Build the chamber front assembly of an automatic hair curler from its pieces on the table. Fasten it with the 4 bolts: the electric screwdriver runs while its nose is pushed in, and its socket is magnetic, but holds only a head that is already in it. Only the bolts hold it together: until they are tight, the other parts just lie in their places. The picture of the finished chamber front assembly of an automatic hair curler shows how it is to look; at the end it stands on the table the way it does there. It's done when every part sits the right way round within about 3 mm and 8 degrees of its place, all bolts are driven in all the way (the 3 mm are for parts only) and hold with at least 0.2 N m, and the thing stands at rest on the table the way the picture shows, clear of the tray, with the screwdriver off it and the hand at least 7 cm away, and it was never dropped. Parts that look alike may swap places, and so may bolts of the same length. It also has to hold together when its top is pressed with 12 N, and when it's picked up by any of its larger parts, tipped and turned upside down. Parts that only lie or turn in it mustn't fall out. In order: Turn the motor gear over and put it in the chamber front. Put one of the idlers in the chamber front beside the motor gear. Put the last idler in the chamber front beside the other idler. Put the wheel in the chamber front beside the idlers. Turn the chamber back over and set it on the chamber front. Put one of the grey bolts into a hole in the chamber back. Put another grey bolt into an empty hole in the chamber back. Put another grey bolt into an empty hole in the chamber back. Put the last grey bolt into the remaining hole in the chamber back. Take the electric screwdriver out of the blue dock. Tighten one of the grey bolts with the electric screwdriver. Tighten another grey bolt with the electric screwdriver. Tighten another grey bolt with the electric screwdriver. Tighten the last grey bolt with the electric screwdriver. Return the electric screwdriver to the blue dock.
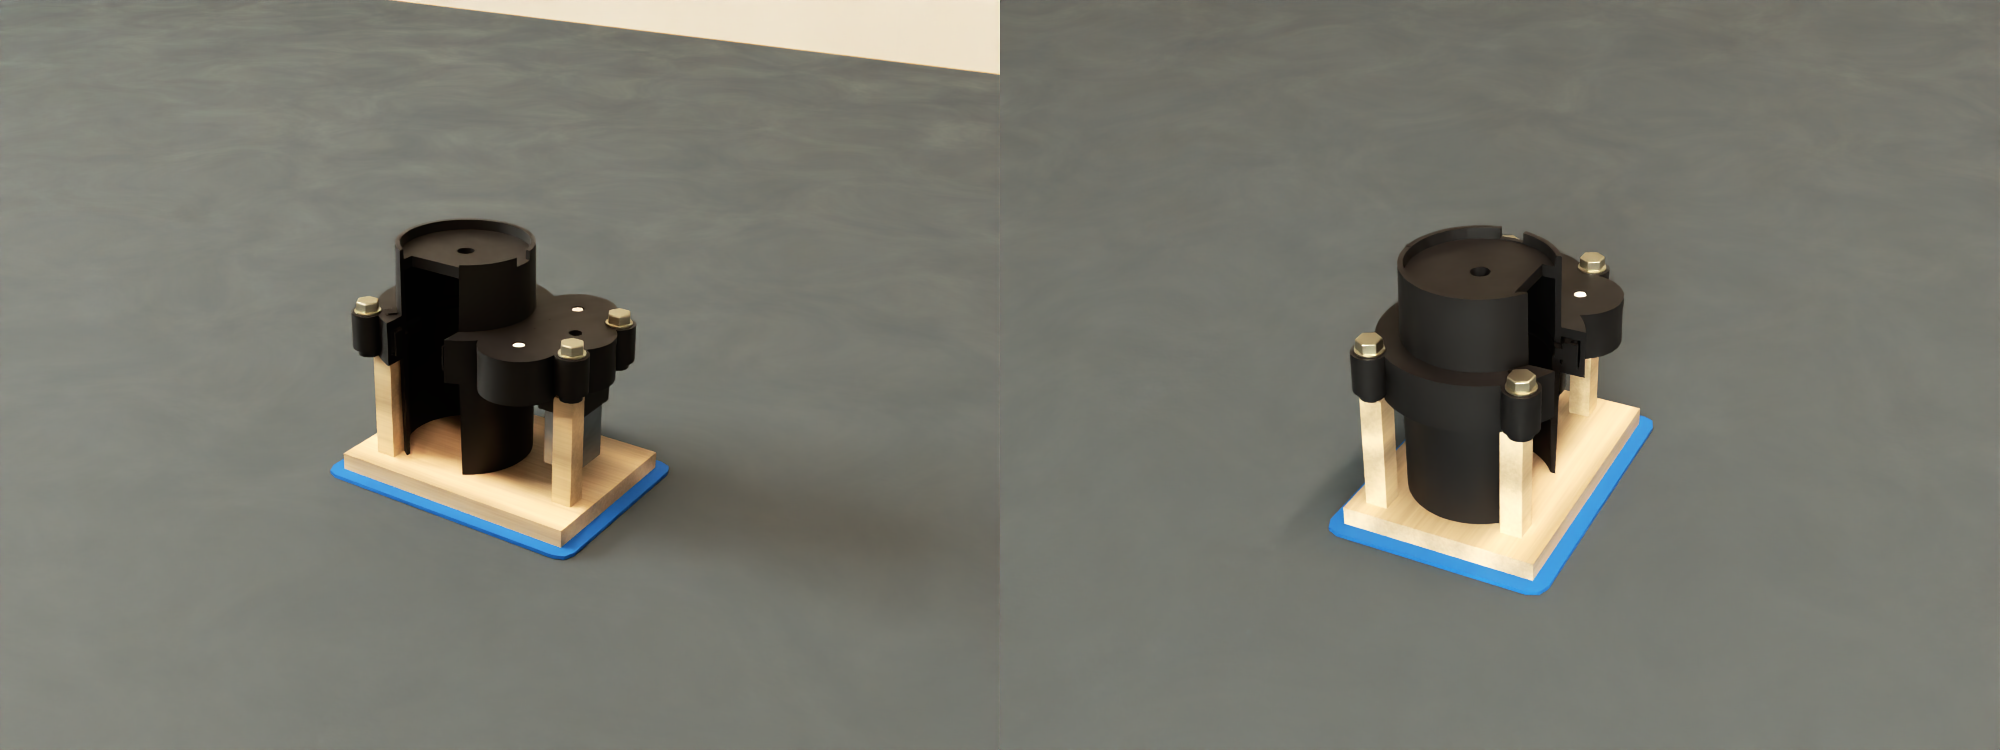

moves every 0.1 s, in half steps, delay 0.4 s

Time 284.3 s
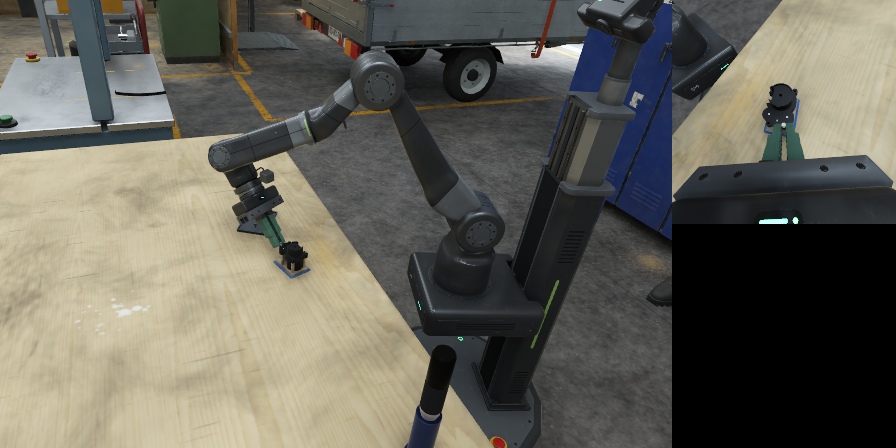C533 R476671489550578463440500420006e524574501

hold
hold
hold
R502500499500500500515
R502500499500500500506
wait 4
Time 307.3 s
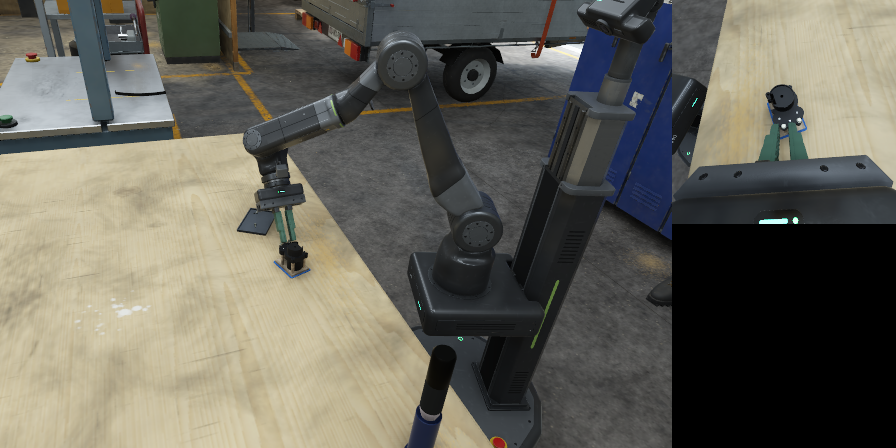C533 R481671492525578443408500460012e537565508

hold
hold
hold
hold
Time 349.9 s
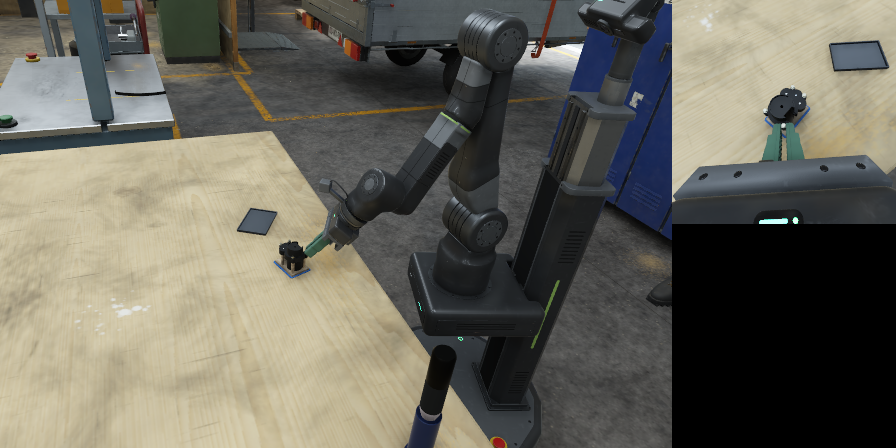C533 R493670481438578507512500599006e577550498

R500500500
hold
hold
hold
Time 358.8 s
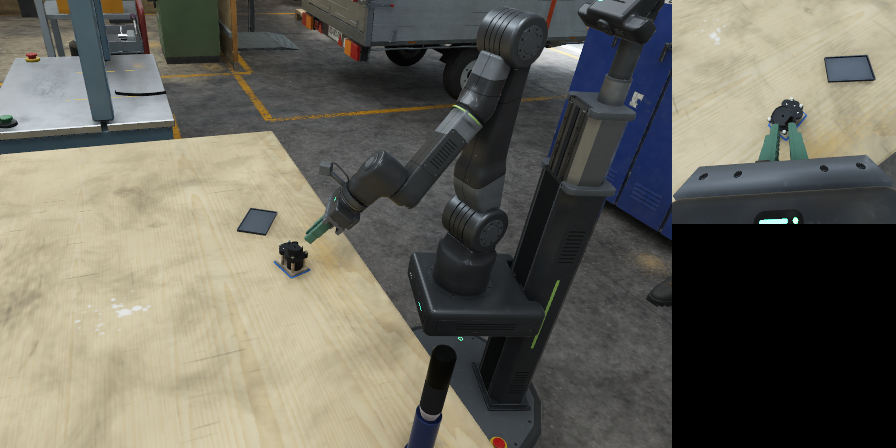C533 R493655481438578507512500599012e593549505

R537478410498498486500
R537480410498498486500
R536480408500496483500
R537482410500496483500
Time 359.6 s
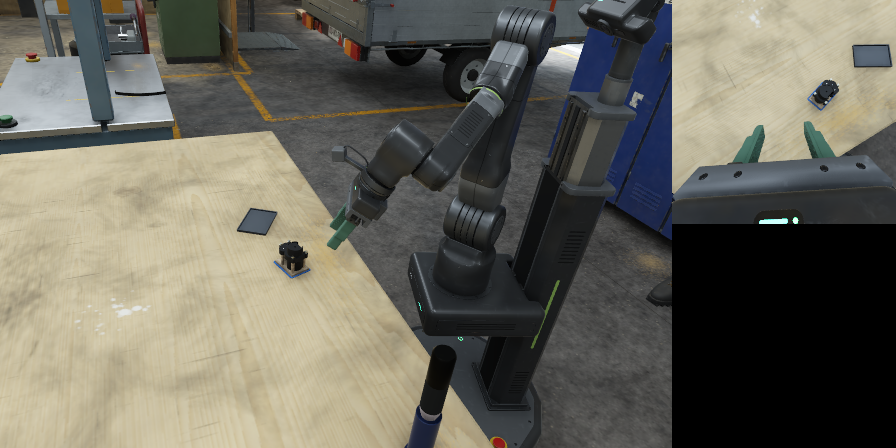C533 R508637447455589504507499600056e593549504

R536474412498496486500
R536478414500496485500
R536480414500496485500
R536480412498498486500
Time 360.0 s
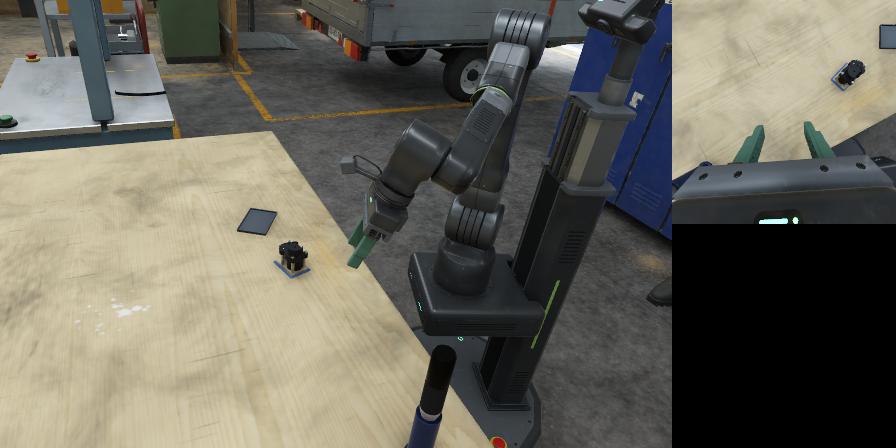C533 R517632427465594502504500600056e589549495

R536478414498498484500
R535476417500496483500
R535474417500496485500
R536474414498496486500
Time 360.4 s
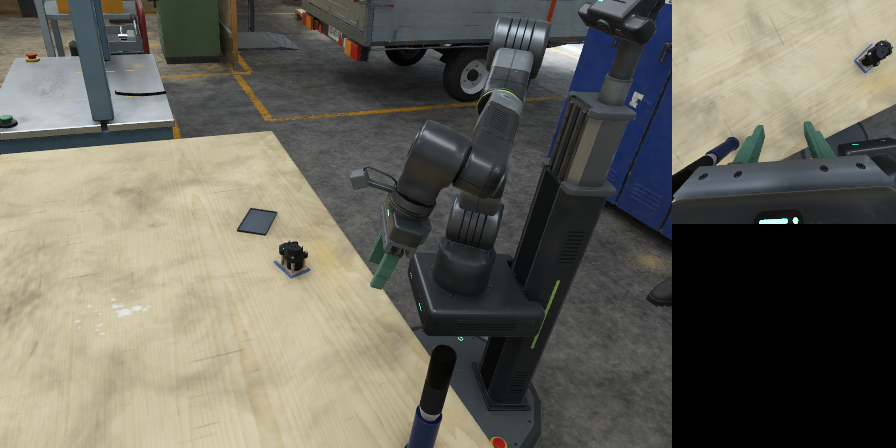C533 R525627408476597501501499600056e585552483

R538476413498496486500
R538478418498496486500
R535480426499498487500
R527484444500498489500
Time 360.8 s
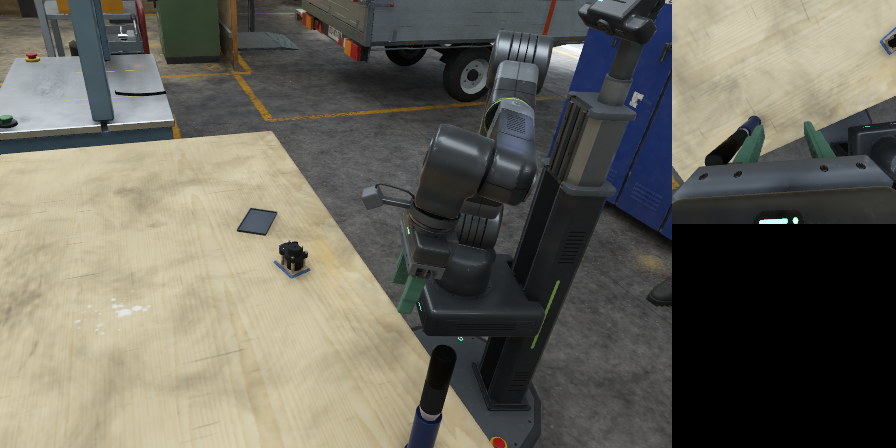C533 R533622388487599501498499600056e582556468

R518490460501498491500
R509494479
hold
hold
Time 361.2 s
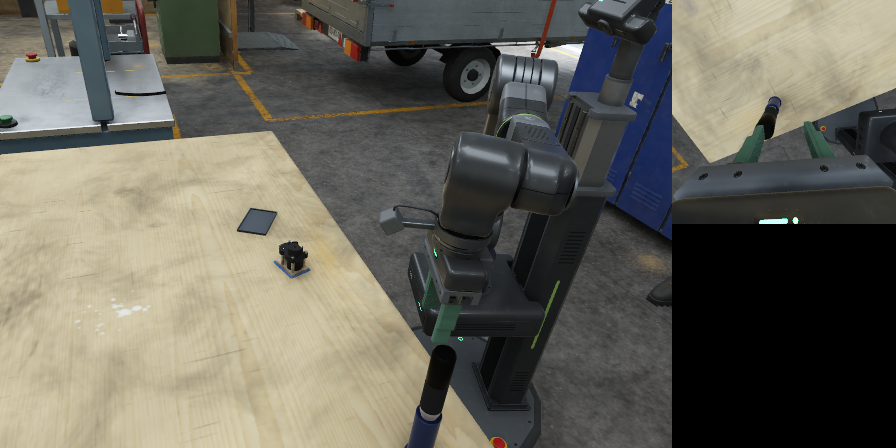C533 R541617370497600501496499600056e581563454

R501498502
R501498502
hold
hold
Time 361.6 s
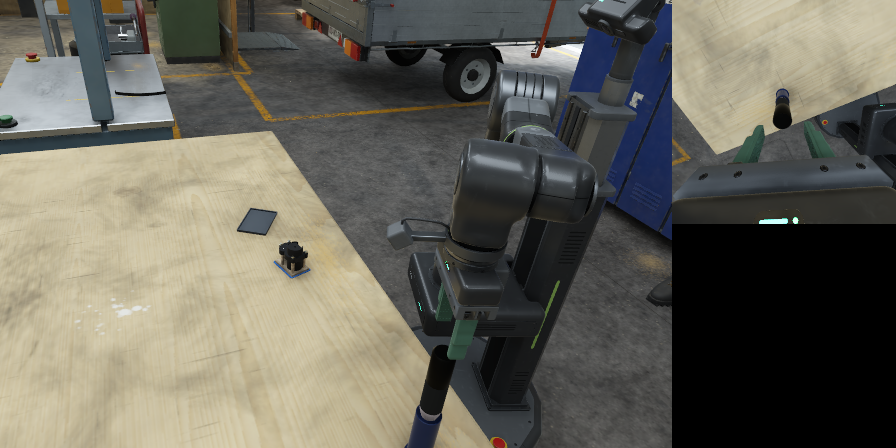C533 R543617366500600501495499600056e580565451

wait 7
R501502502
R499518498
R499536496
R499552496
R500560500
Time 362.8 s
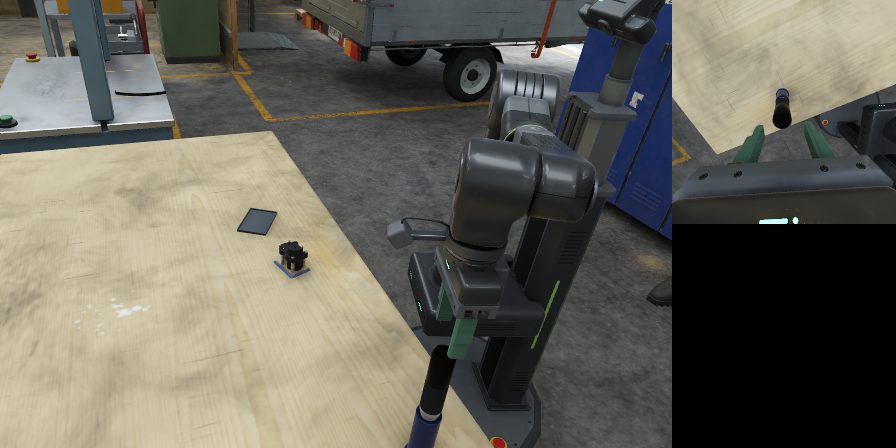C533 R543617366500600501495499600056e580565451

R503562501
R503562501498500501490
R501552502
R499538503
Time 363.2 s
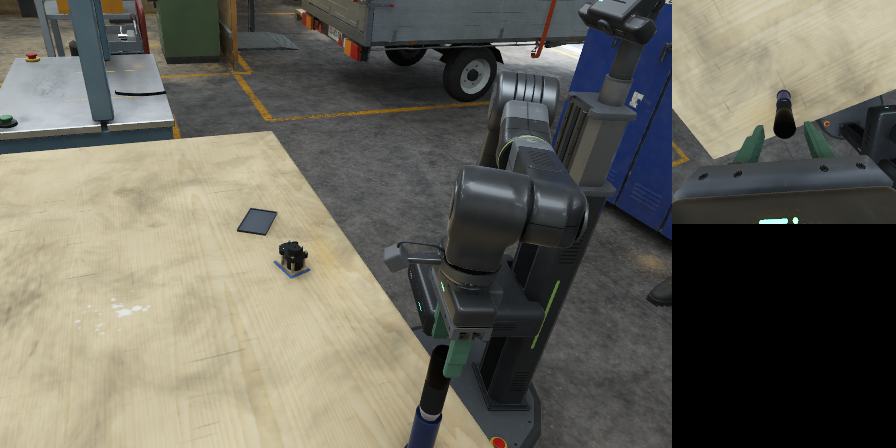C533 R543628365500600501495499600056e580565450

R499526503
R501520502
R501510502
hold
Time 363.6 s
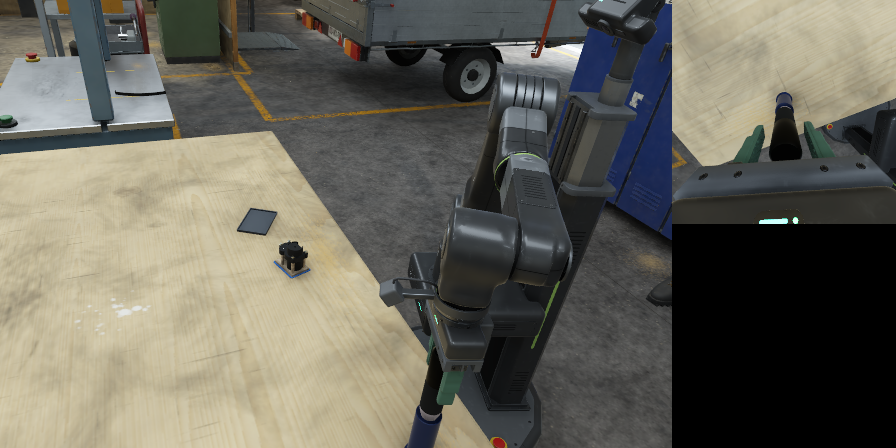C533 R543639365500600500495500600051e580566449

hold
hold
hold
hold
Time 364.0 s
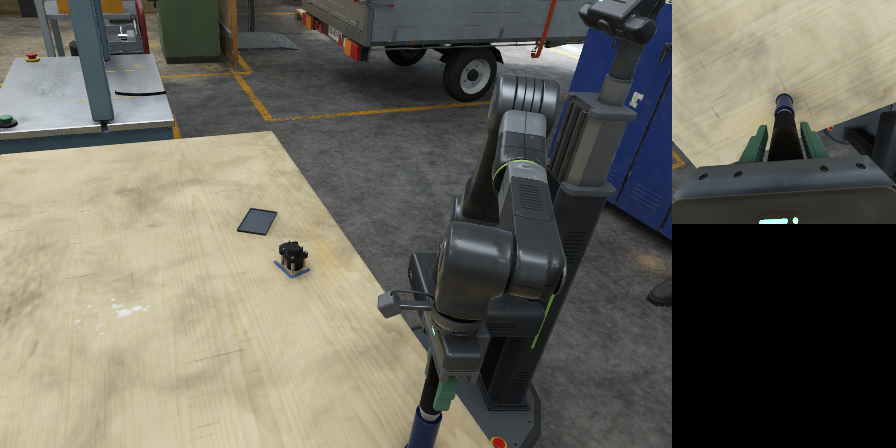C533 R543642365500600500495500600046e580566448

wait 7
R499500503499500498460
R499500503499500498460
R501500502500500500460
hold
R500498500500500500465
hold
R500498500
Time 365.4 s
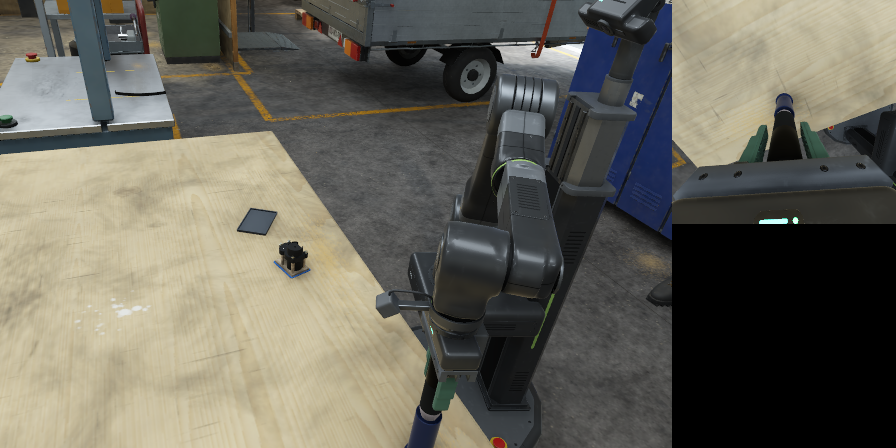C533 R543642365500600500495500600034e580566449

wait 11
R500490500
R500474500
R500452500
R501434502
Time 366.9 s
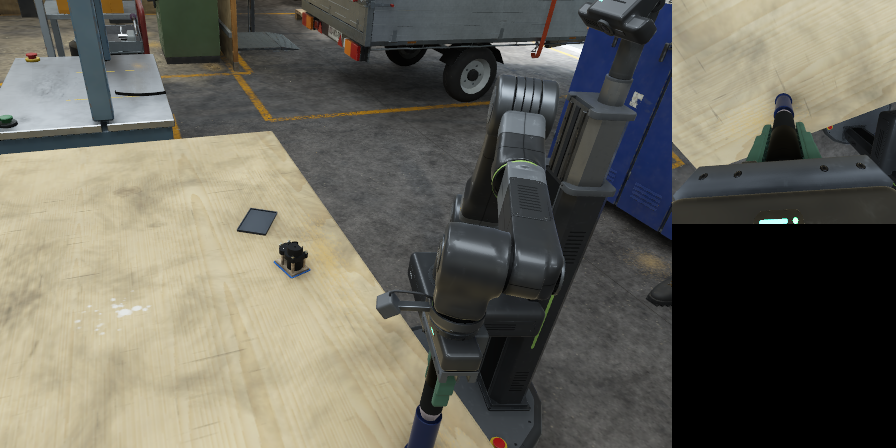C533 R543642365500600501495499600033e580566448

R500426504
R500424506
R500426504
R501428504
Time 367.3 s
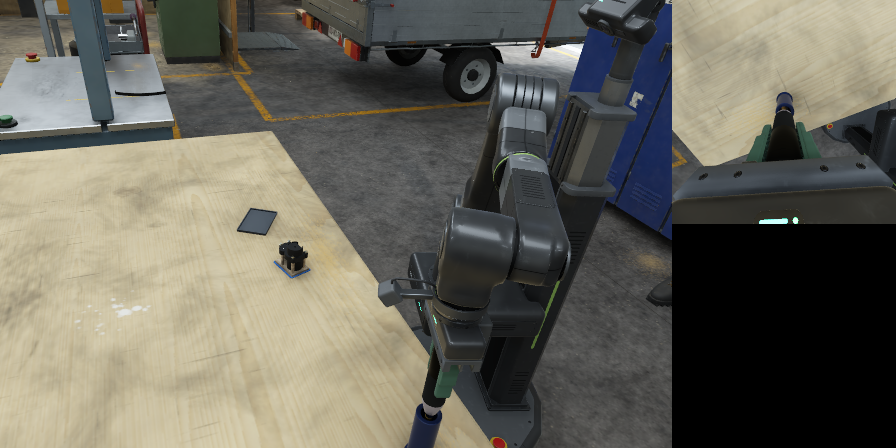C533 R543633365500600500495500600033e580565449

R501438502
R499452503
R499470503
R499486503
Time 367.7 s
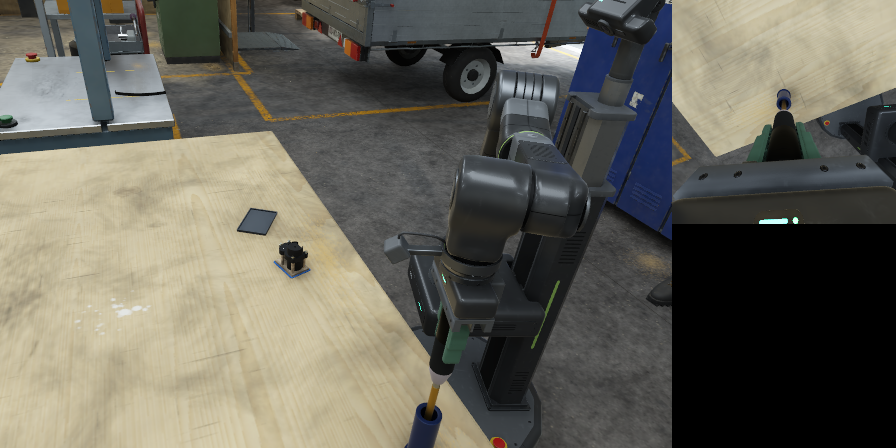C533 R543618366500600500495500600033e580565450

R501494502
hold
hold
hold
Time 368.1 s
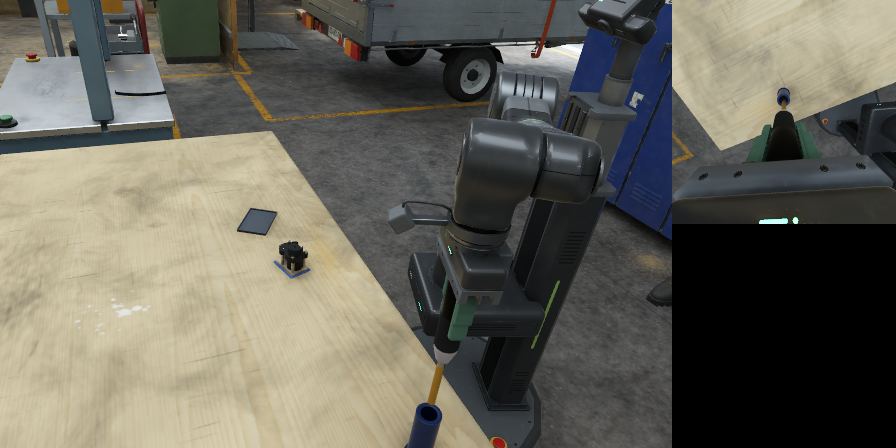C533 R543611366500600500495500600033e580565450

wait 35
R498498505
R491498521
R482500542
R473502562
R468504576
R465502585
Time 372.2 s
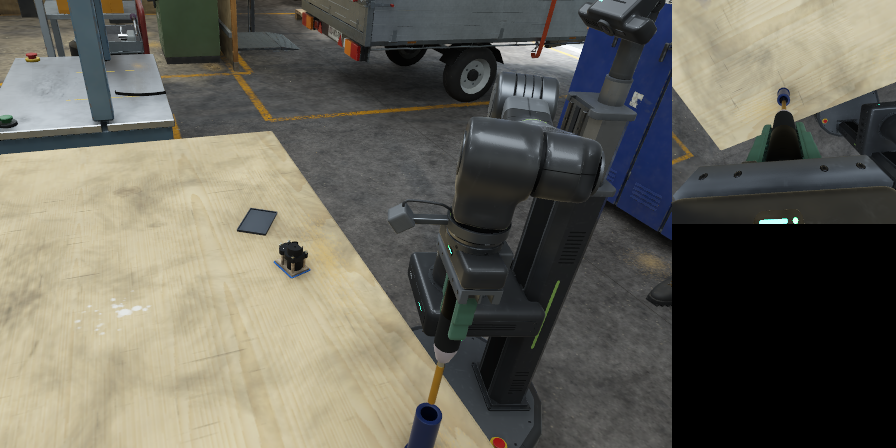C533 R542611366500600500495500600033e580564451

R464502592
R464504592
R465504590
R465504590
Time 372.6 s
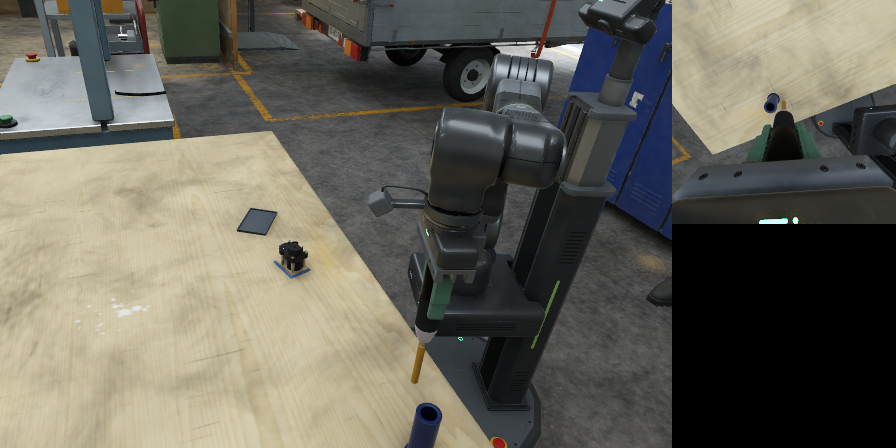C533 R536612380501600500495500600033e579558464

R462504589
R462506589
R462508589
R463508590
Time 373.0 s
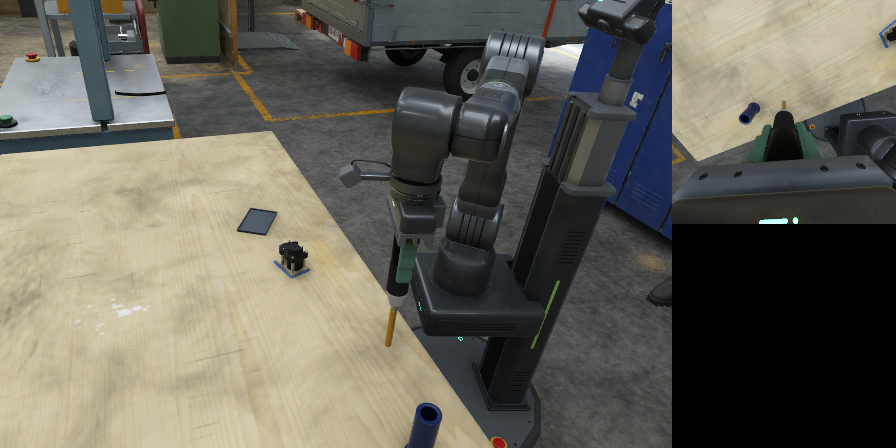C533 R528614400501600500495500600033e581553478

R463506590
R465504590
R464504588
R464504586
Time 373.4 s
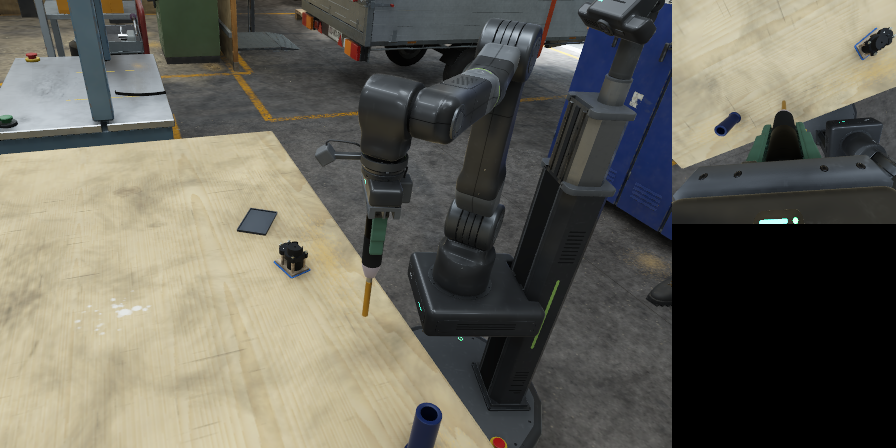C533 R519616420501600500495500600033e582551489

R464506586
R462510589
R461510589
R461508589
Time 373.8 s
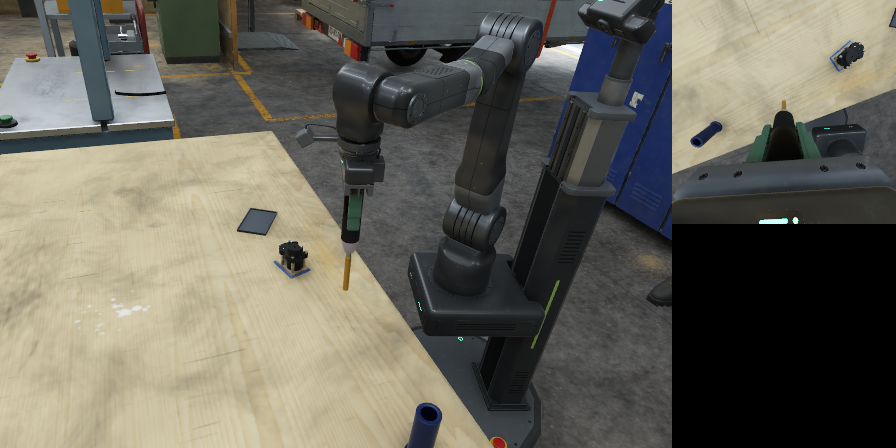C533 R511618439501600500495500600033e584550496

R460506587
R464506586
R466506581
R474508564
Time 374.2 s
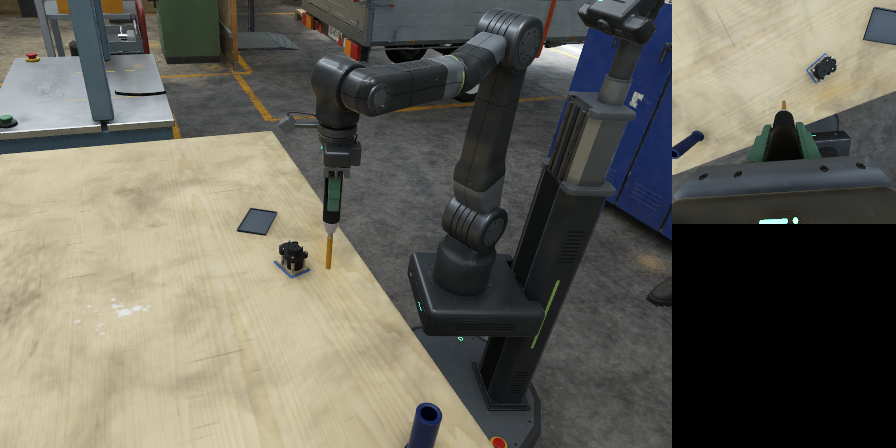C533 R502621459501600500495500600033e584549499

R481512544
R489518522
R495520509
R499512503
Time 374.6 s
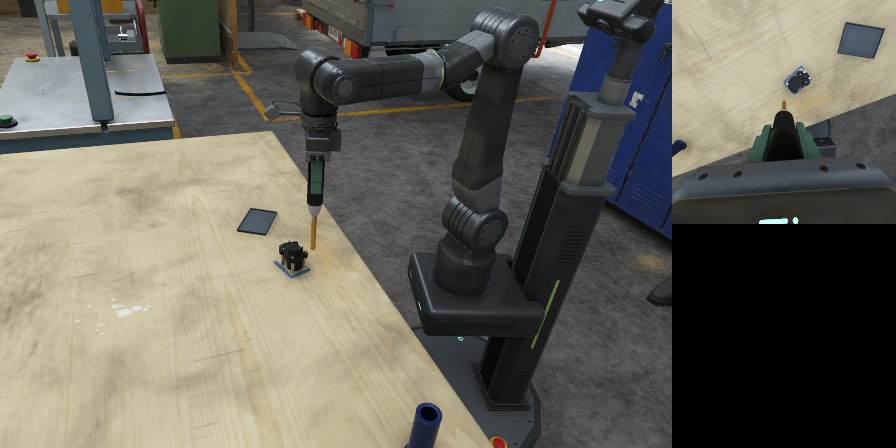C533 R494623477501600500495501600033e582550500

hold
hold
R502496499
hold
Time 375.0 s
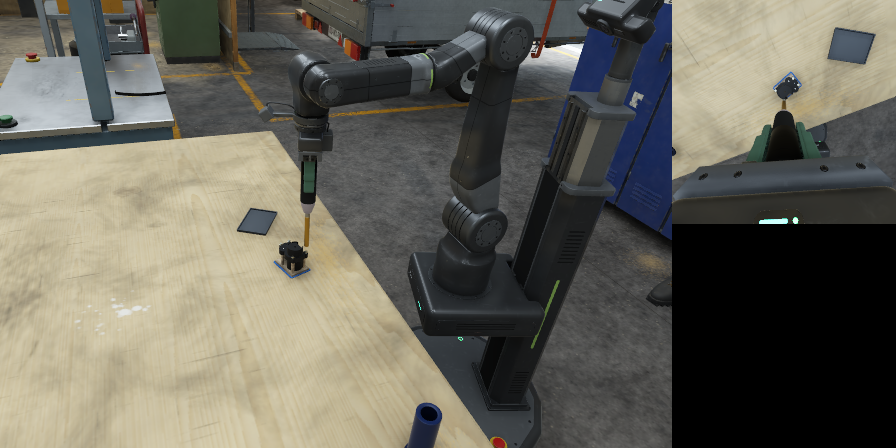C533 R492627481501600500495500600033e580550500

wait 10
R501502502
R501508502
R503510501
R502508499
R502506499
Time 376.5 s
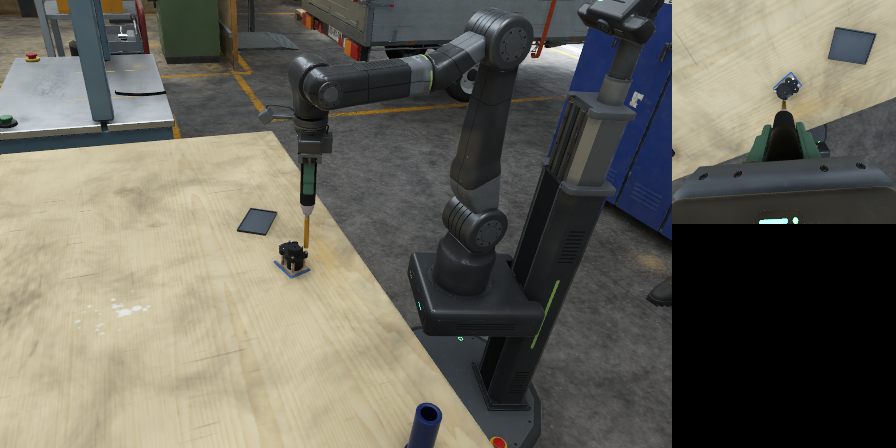C533 R492628481501600500495500600033e580550500

R501506502
R501506502
R500508500
hold
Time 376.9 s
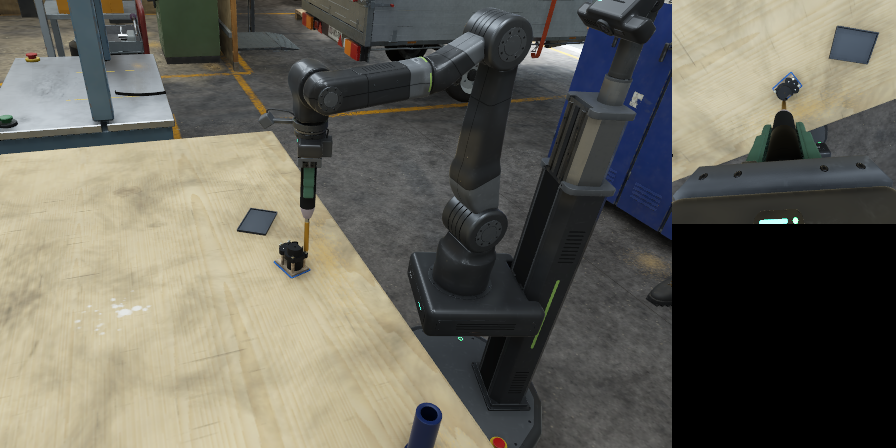C533 R492630481501600500495500600033e580550500

R502506499
R500508500
hold
R500508500
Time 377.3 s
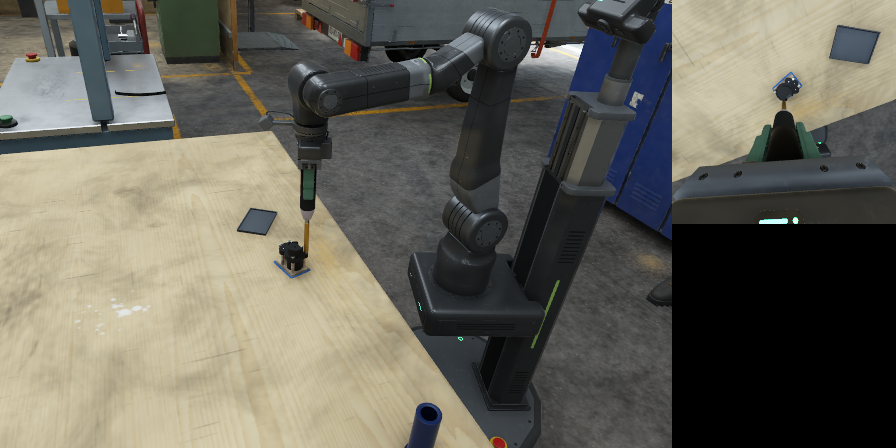C533 R492631481501600500495500600033e579550499

hold
R500508500
hold
R500508500
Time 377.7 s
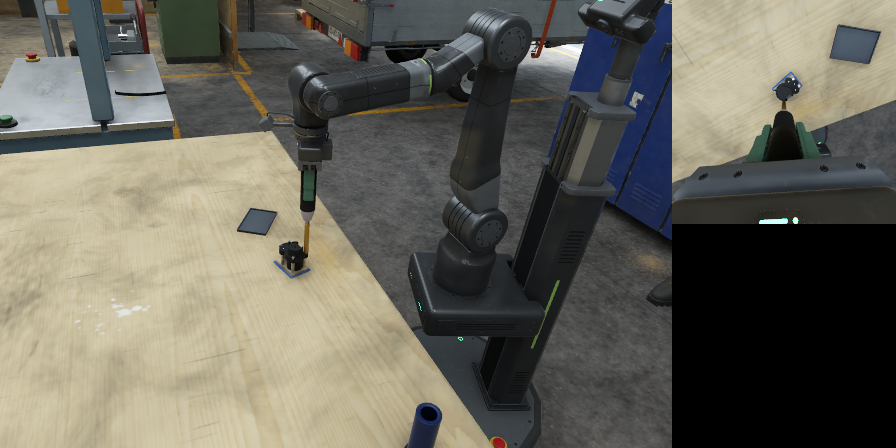C533 R492632481501600500495500600033e580550499

R500508500
R500508500
R500510500
hold
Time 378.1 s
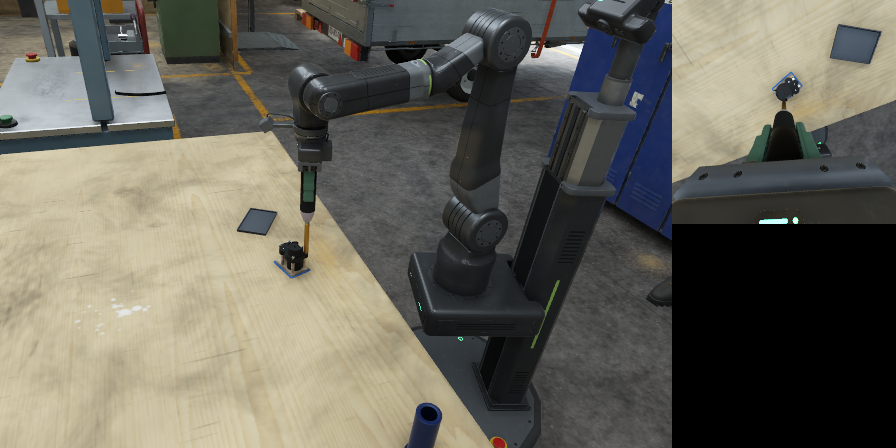C533 R492632481501600500495500600033e579550499

hold
hold
R500510500
hold
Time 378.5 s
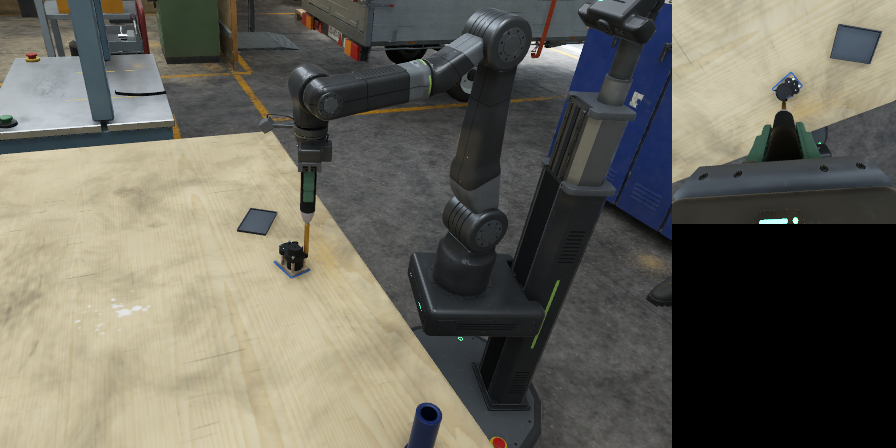C533 R492632481501600500495500600033e579550499

R500510500
hold
R500510500
hold
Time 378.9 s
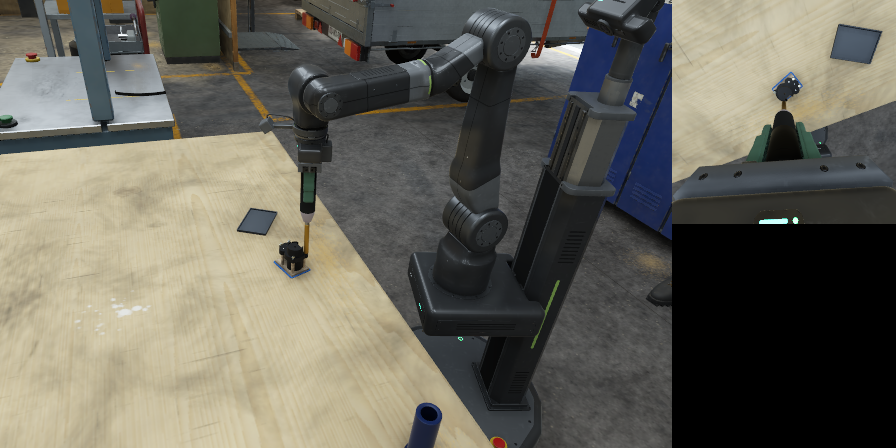C533 R492632481501600500495500600033e579550499

R500510500
hold
R500510500
hold
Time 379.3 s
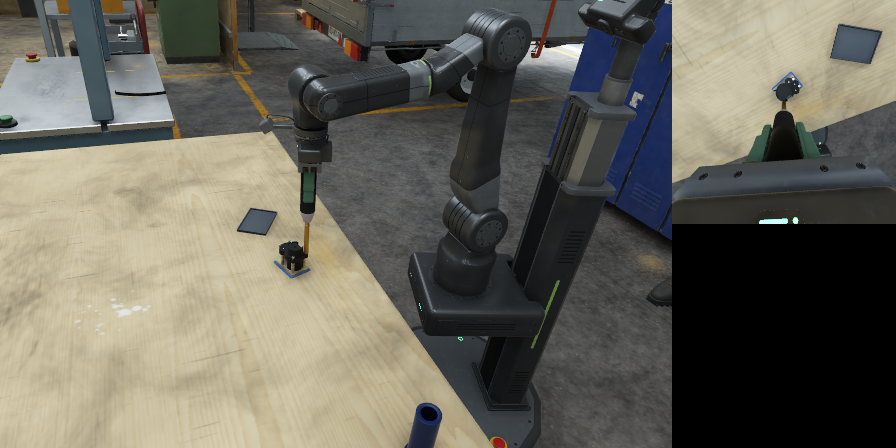C533 R492633481501600500495500600033e579550499

R500510500
hold
R500512500
hold
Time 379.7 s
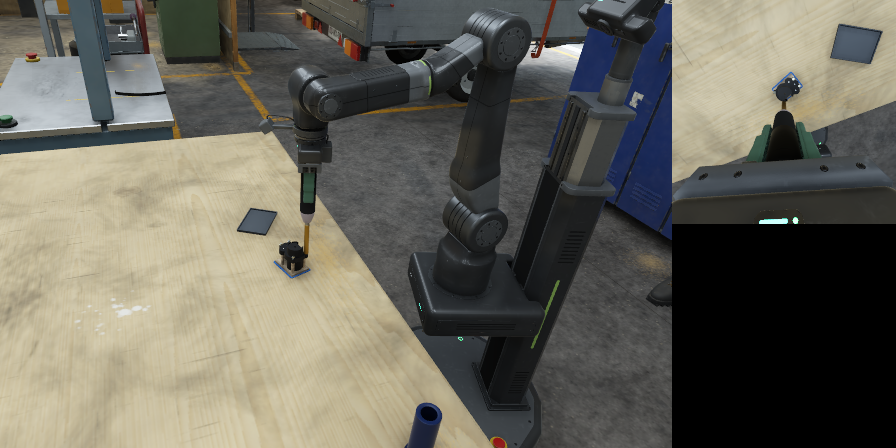C533 R492633481501600500495500600033e579550499

R500510500
hold
hold
hold
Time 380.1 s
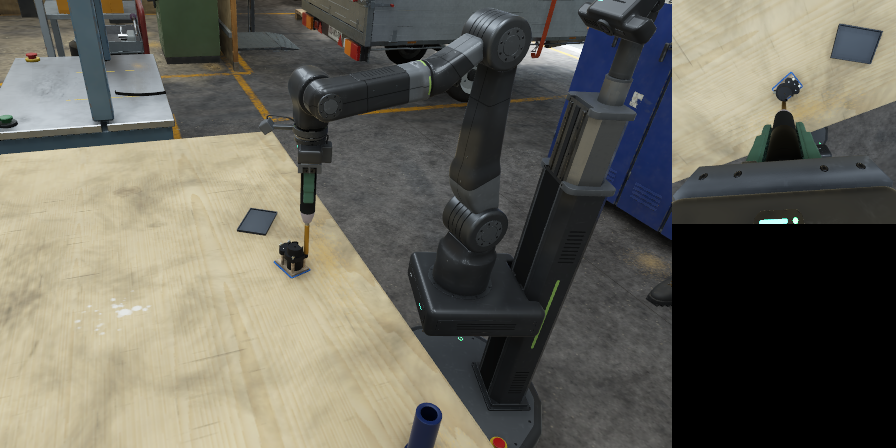C533 R492633481501600500494500600033e579550499

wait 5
R500508496504500500500
R501508487511500500500
R501506476520500501500
R502508467526500500500
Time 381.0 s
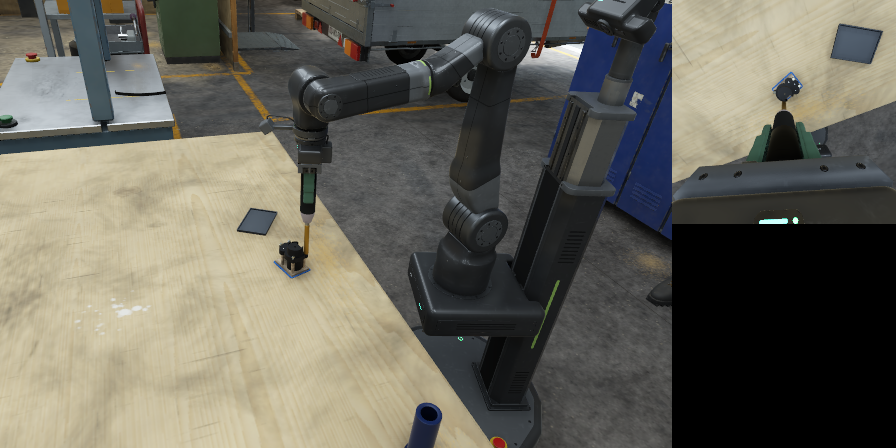C533 R492633481501600500495500600033e579550499

R503508460530500501500
R504510457533500502500
R502512458531500502500
R502512462529500501500
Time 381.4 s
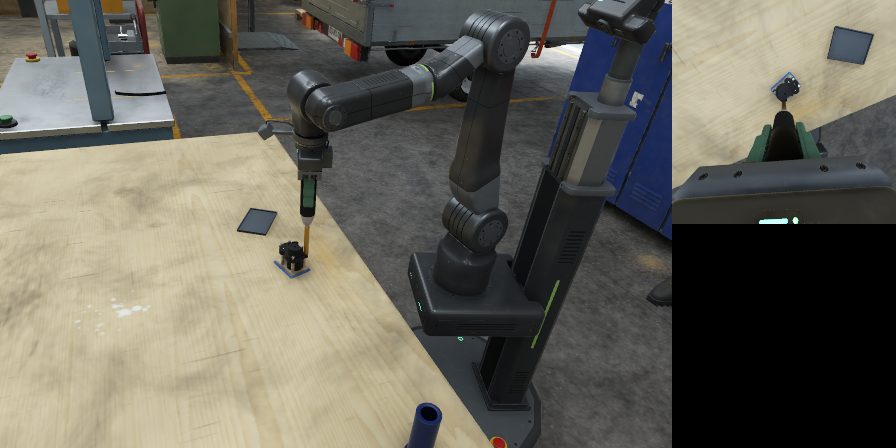C533 R492633476500599514495486599033e577551496

R501508471522500500500
R500502485511500500500
R500490496504500500500
R502478499
